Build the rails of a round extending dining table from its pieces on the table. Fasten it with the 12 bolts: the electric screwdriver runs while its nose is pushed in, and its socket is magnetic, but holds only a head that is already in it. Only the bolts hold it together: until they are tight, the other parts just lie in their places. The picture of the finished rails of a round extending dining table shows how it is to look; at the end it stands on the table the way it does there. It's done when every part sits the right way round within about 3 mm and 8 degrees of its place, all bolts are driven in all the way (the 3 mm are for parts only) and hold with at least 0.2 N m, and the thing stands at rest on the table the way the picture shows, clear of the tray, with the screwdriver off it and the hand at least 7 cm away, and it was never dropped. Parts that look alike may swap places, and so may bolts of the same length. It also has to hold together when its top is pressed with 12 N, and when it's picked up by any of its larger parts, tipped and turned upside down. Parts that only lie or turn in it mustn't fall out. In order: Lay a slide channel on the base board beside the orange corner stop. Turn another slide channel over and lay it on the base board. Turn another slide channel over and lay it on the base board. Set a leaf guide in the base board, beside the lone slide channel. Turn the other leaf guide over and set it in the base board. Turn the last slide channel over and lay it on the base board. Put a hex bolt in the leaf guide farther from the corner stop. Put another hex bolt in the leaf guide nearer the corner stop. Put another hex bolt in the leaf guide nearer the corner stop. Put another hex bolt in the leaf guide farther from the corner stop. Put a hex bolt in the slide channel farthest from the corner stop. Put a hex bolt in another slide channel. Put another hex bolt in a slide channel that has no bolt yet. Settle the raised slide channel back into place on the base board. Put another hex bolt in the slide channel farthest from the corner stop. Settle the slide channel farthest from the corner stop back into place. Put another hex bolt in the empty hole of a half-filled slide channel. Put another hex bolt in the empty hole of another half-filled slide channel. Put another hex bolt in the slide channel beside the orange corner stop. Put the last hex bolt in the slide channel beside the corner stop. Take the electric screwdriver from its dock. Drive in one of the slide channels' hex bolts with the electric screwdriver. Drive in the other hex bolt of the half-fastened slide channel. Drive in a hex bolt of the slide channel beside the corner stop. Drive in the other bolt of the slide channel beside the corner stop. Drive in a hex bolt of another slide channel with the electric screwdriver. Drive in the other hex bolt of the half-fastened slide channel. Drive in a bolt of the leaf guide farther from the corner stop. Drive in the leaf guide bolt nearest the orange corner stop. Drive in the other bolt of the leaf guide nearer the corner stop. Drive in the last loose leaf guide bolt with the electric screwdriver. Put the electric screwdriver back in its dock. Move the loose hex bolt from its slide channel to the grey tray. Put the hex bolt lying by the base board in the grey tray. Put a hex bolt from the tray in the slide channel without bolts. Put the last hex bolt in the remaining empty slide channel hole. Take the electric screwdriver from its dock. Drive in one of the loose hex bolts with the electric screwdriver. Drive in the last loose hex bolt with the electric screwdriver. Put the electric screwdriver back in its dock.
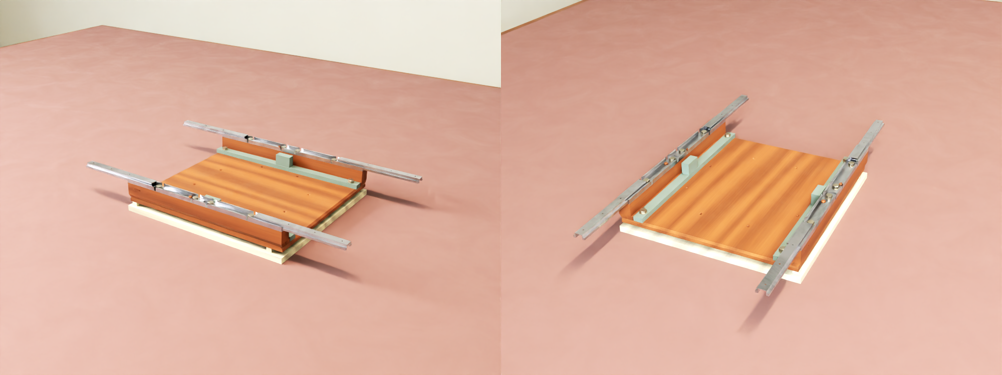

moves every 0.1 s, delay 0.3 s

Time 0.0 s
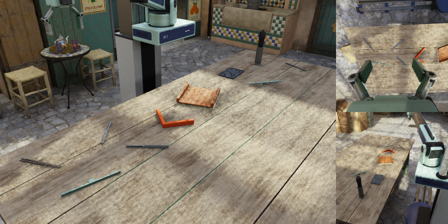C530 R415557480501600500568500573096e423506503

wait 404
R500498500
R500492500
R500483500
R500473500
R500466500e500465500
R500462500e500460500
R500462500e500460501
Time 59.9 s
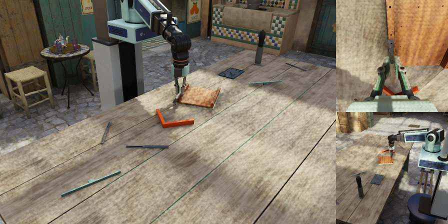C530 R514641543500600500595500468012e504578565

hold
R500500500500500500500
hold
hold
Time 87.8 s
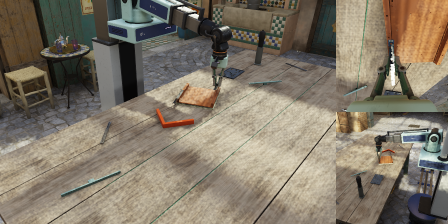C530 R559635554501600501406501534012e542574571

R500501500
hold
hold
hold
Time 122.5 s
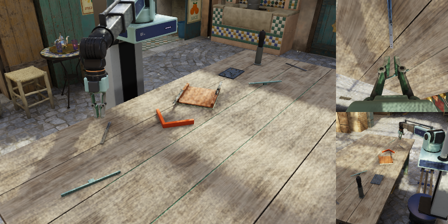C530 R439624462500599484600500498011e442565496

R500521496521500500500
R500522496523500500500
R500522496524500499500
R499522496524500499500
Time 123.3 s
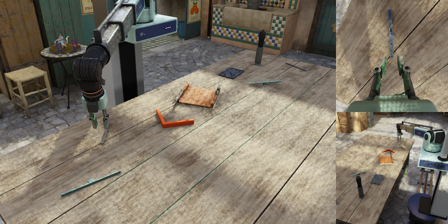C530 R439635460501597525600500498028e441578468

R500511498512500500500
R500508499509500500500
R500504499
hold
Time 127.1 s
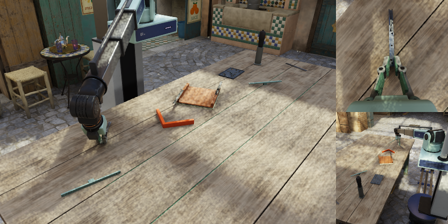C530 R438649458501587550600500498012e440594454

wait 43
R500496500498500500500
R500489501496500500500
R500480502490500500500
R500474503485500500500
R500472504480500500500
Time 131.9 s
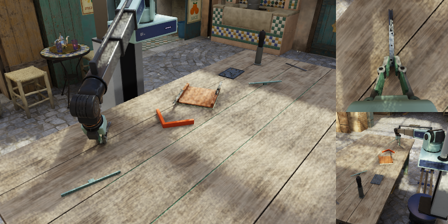C530 R438648458501587549600500498012e440594454

R500471504477500500500
R500471504476500500500
R501472505475500500500
R500472504476500500500
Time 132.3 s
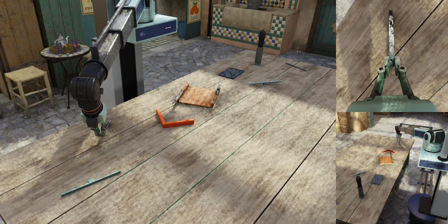C530 R438639459501595530600500498012e440581466

R500472504476500501500
R500473503476500501500
R500474503475500501500
R500477503475499500500
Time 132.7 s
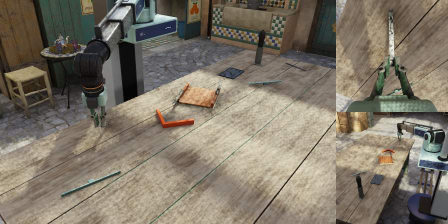C530 R438630461500600503600500498012e441570483

R500480503476499500500
R500482503476500500500
R500483503476500500500
R500484503475500500500
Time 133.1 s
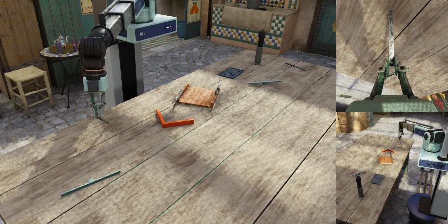C530 R438623461500598479600500499012e441565496

R500486503475500500500
R500488502476500501500
R501491502476500501500
R501493502476500500500
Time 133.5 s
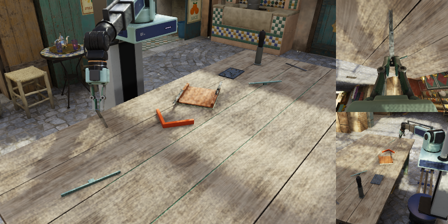C530 R438617462500588453600500499012e442564512

R501494502475500500500
R500497502475500500500
R500500501476500500500
R501503501478499500500
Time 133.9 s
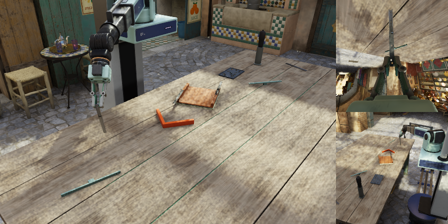C530 R438614463499572431600500499012e442568525

R501504500481500500500
R501503500483500500500
R499505504486500501500
R498508514490501501500
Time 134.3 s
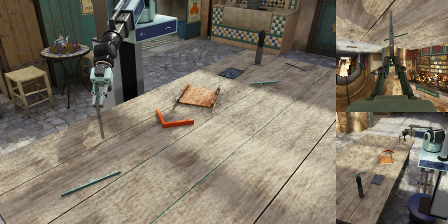C530 R439614463499551414600499499012e442578535

R498509522495500501500
R500509524502500500500
R501507522507500500500
R500507520511500500500
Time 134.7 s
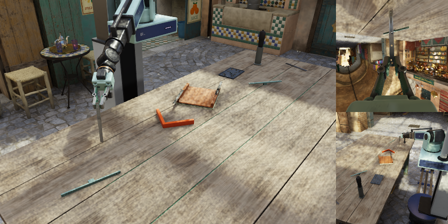C530 R438616465499538407600500498012e443586540

R499508522514500500500
R499510525517500500500
R499514527520501500500
R499516527521501500500
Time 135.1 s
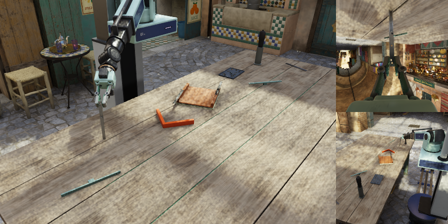C530 R439618473499544410600500499012e443586547

R499518525522501500500
R499519522522500499500
R500521520522500499500
R500521519522500500500
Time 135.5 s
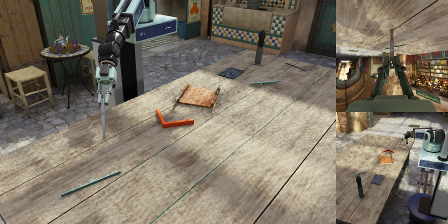C530 R439621482499561421600500499012e443581550

R500522518522500500500
R500522517522500500500
R500521516521500500500
R501522515521500500500
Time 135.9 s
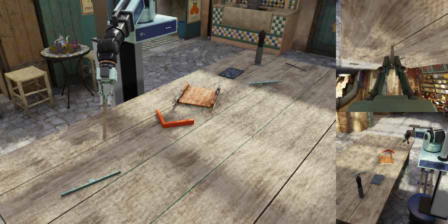C530 R439627489499578438600500499012e443577549

R501522512521500500500
R501522511520500499500
R500520509518500499500
R500519507516500500500
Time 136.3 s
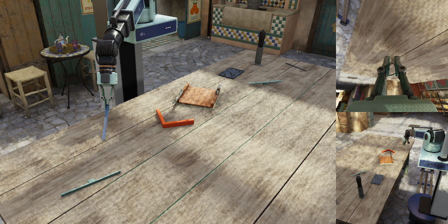C530 R439635494499591458600500499012e443577543

R500516505514500500500
R500514504512500500500
R500512503511500500500
R500512503510500500500
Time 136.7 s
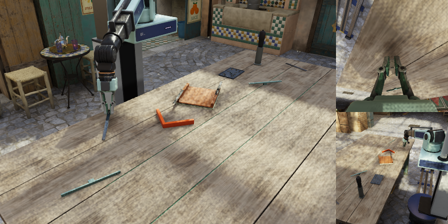C530 R439641497500597477600500499012e442580535

R500510502509500500500
R500509501507500500500
R500507500506500500500
R500507500506500500500
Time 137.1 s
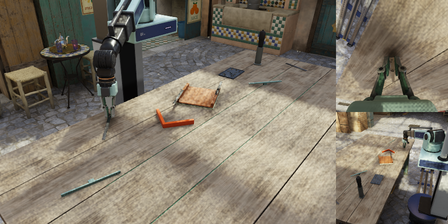C530 R439645498500599489600500499012e442583529

R500507500505500500500
R500507500505500500500
hold
R500503500502500500518
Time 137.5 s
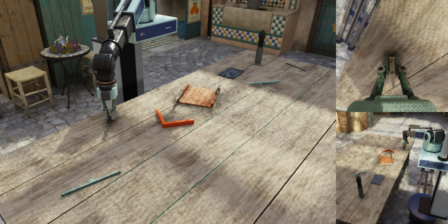C530 R439648498500600496600500499012e442585525

hold
hold
hold
hold
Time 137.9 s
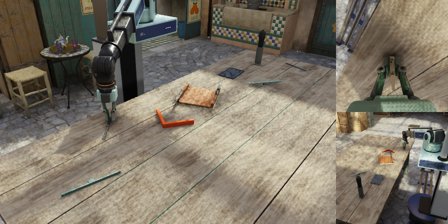C530 R439649498500600499600500499012e442586523

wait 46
R500500499
R500499493
R500498485
R500498477
R500499474
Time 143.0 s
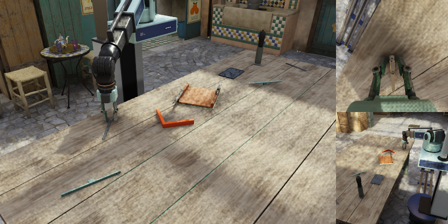C530 R439649498500600500600500499030e442586522

R500501477
R500503483
hold
hold
